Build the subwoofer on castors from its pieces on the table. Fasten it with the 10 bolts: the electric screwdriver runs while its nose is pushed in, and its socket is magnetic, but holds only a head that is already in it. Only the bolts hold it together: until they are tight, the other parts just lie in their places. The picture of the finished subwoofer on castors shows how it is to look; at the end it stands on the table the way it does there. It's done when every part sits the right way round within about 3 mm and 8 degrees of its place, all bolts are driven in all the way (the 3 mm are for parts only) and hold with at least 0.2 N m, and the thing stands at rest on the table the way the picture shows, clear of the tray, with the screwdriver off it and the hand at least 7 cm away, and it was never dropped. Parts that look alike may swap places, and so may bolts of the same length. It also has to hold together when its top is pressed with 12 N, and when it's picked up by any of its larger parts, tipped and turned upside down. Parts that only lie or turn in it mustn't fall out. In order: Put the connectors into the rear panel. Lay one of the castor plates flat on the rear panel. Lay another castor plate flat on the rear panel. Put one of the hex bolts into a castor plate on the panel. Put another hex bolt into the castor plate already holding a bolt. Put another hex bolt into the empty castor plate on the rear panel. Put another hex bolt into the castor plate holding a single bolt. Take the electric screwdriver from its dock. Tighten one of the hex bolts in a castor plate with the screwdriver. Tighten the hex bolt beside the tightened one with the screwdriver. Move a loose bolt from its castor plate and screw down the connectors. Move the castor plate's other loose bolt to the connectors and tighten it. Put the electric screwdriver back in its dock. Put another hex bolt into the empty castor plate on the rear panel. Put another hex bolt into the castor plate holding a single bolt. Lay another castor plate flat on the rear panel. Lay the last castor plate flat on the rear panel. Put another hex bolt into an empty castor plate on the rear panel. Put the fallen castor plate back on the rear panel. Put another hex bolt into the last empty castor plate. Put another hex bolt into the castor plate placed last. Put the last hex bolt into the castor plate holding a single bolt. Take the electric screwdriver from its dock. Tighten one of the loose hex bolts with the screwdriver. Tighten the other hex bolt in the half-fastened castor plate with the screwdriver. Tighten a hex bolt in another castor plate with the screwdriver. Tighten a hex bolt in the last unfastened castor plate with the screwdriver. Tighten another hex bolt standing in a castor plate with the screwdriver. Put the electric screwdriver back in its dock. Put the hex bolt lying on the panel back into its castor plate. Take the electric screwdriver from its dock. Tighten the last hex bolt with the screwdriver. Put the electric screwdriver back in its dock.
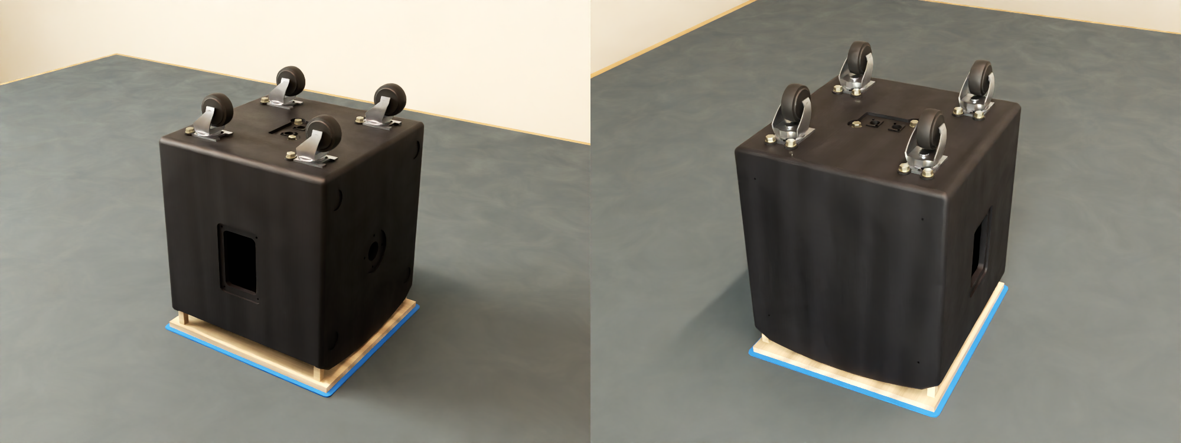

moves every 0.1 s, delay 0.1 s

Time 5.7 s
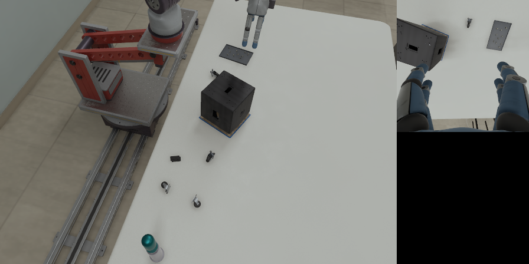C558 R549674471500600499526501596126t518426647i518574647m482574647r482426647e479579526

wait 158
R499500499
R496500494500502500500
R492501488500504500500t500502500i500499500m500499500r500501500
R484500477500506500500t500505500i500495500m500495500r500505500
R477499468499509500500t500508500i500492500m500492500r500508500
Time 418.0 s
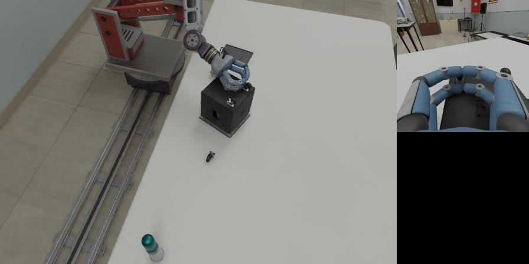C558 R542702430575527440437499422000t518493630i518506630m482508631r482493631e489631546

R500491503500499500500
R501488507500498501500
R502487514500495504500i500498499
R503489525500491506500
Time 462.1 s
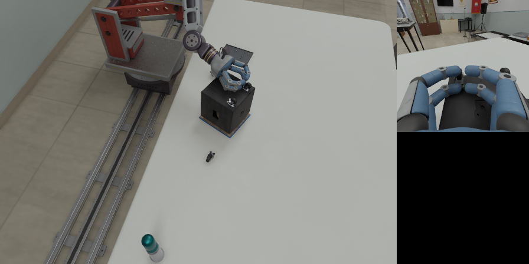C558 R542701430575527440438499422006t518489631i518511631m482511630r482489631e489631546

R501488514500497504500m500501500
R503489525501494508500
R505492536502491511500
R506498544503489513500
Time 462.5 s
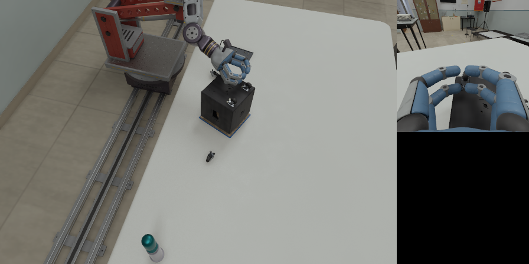C558 R542697436576531443441496419006t518489631i518511631m482511631r482489631e489624550

R505503548504488514500
R505506550504488515500
R505508549503488515500
R507510548503488514500
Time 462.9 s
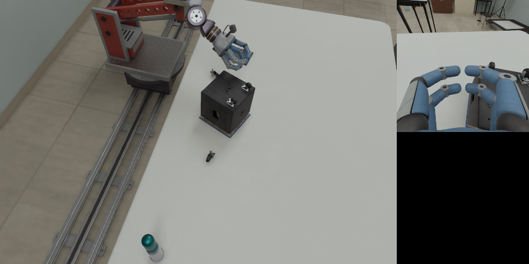C558 R544698456576548457456489411006t518489631i518511631m482512631r482489631e490612559

R506511547503488514500
R505512549503488514500
R504512551504488515500
R505512551504488515500
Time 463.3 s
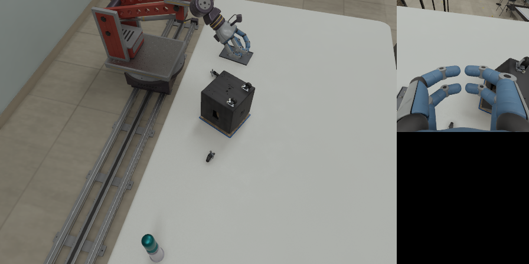C558 R546703477571564470474485405006t518489631i518511631m482512631r482489631e492603568

R504513550503487515500
R505517549503487515500
R505522546504488515500
R505527542504489514500
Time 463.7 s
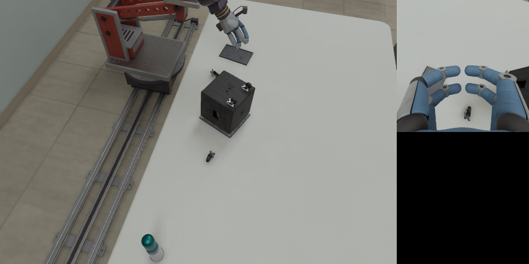C558 R547709498560579485494485401006t518489631i518511631m482512631r482489631e495597577

R504531538503489514500
R504535537503488515500
R504539536503488515500
R504539534503488515500
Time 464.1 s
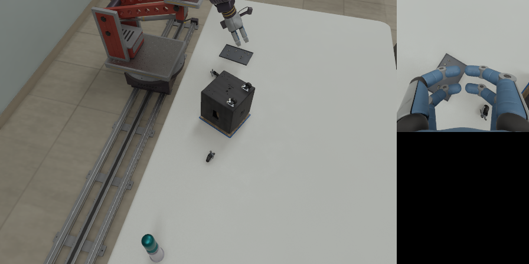C558 R548722515543590496513490401006t518489631i518511631m482512631r482489631e501596579

R504537530503489513500
R503534524502491511500
R502530518502494508500
R502524511
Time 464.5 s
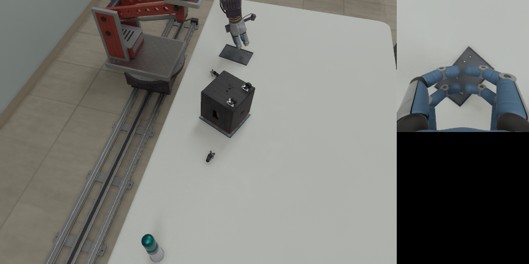C558 R549738528526596505529497404006t518489631i518511631m482512631r482489631e510601576

R501518505
R500511502500500501500
R499506501
R500502500
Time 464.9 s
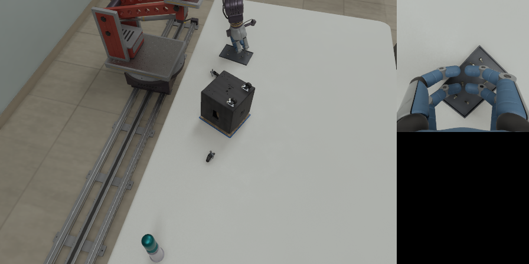C558 R549746531522597507532499405006t518489631i518511631m482512631r482489631e514605572

hold
hold
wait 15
R500502500
R500504500
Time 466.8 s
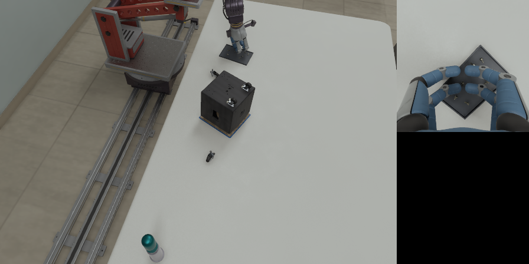C558 R549746531521597507532499405006t518489631i518511631m482512631r482489631e514605572

R500505501500499500500
R500505501
R500505501
R500504500
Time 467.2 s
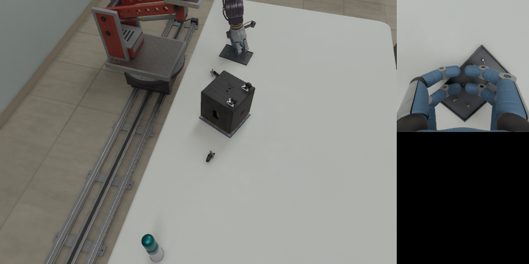C558 R549748531521597507533499406006t518489631i518511631m482512631r482489631e514606571

R500503500
hold
R500501500
hold
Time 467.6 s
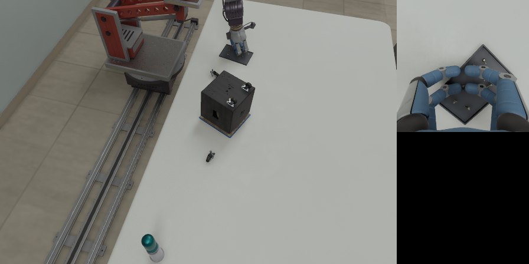C558 R549750531521597507533499406006t518489631i518511631m482512631r482489631e515607571

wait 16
R501500500500501500500
R501500500499501500500
hold
hold
hold
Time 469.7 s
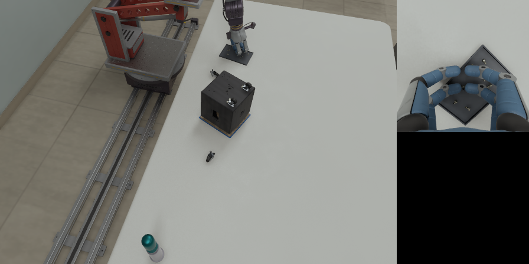C558 R549750531521597506532499405006t518489631i518511631m482512631r482489631e515607571

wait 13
Rt500503500i500497500m500498500r500502500
Rt500505500i500495500m500495500r500505500
Rt500505500i500495500
Rt500505500i500495500m500495500r500505500
Rt500500499i500498499m500498499r500502499
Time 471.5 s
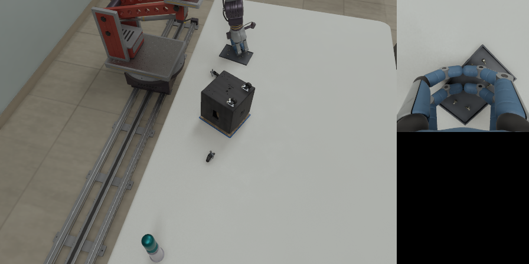C558 R549749531521598506532498405000t518493631i518507631m482509631r482491631e515607571

Ri500499498m500498498r500502498
hold
hold
hold
hold
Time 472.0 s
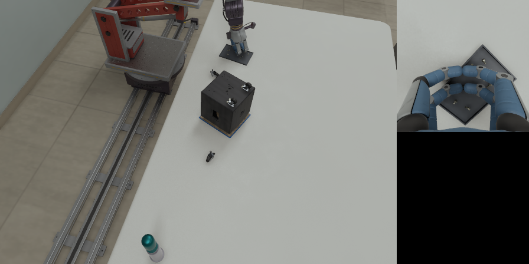C558 R549750531521598506532498405000t518493630i518507630m482509631r482491631e515607571

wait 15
R500498500t500502499i500497499m500496498r500504498
R500495500i500497498r500505497
R500489500500501500500m500495497
R499482498499502500500i500497498
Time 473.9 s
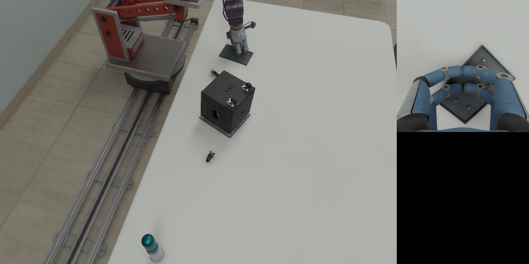C558 R549749531522597506532498405000t518493630i518506630m482509631r482491631e515606571

R498476493496505500500
R499473486494509499500
R500472480491513498500
R500471475489516498500
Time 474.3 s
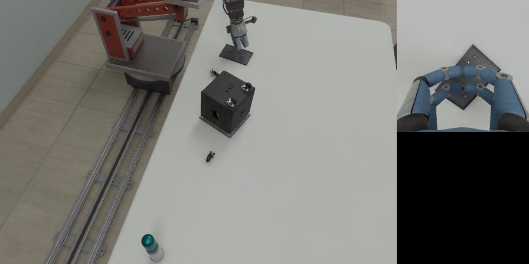C558 R549739528522597499525494403000t518493630i518506629m482509630r482491631e512601577

R499469473487519497500
R499468471487520495500
R498468470487519493500
R498469468488519493500
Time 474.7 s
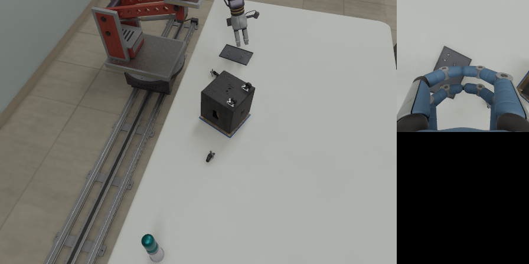C558 R549727516524594477499476403000t518493630i518506629m482509630r482491631e508594585

R497472466488519492500
R497475461489519491500
R496481459489519491500
R498486459490518491500
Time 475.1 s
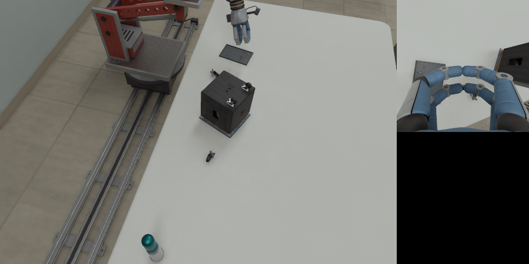C558 R548714501526586455469463412000t518493630i518506629m482509630r482491631e505592588

R499489460490517490500
R499489462491515490500
R500489465492513489500
R500488464492513488500
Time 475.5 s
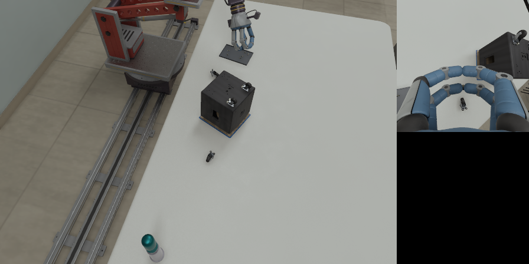C558 R547709484524575438444459428000t518493630i518506629m482509630r482491631e506594583

R498488460491515486500
R496486456490515485500
R496485455489515484500
R496487457489514484500
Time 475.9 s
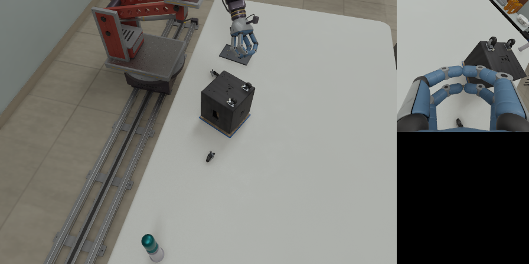C558 R547703467523562425423464446000t518493630i518506629m482509630r482491631e507599577

R494491460489513484500
R493494460490511483500
R493497458490510482500
R495499460490509483500
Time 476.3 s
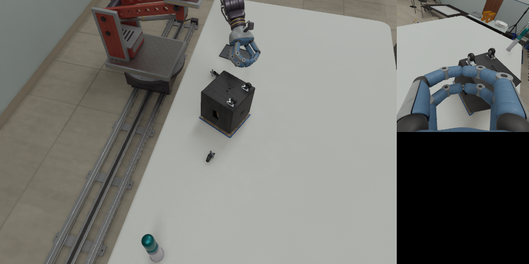C558 R545698449521545413408479466000t518493630i518506629m482509630r482491631e508606569

R497500466490508485500
R497499475492506489500
R498499483495504492500
R499498491497502495500
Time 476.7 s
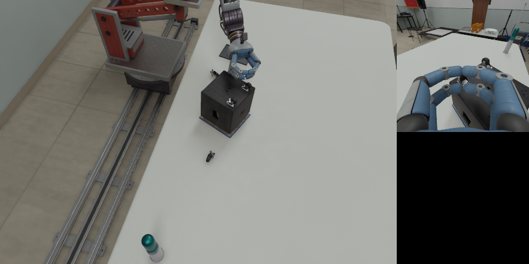C558 R543697434519530407402496479000t518493630i518506629m482509630r482491631e509616560

hold
hold
R500501500
hold
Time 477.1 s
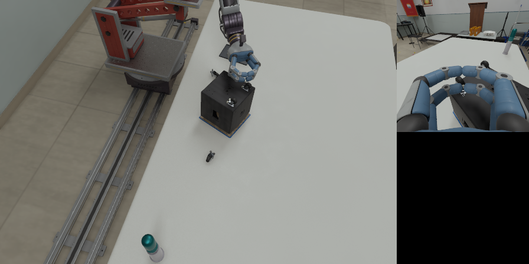C558 R543697432519527405402500480000t518493630i518506629m482509630r482491631e509617558

hold
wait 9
R500501501t500501499i500498499m500496498r500504498
R500504502m500497498
R500507502t500500499i500499499r500503498
